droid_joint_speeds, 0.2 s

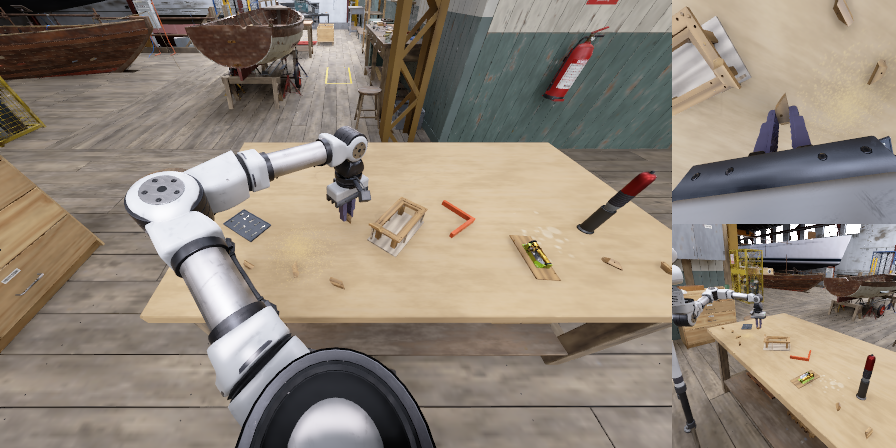R joints -49 104 91 103 77 86 88, 737 -33 126, 1 0 -100, -62 78 -1, 16. Torso joints 559. Base. Head 0 46. Camera 251 0 592, 69 0 -72, 0 -100 0

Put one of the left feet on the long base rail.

[0.36, 0.09, -0.01, 0.14, -0.06, -0.03, -0.75, 0.93, 0.000, 0.000, 0.000, 0.00, 0.00, 0.00]
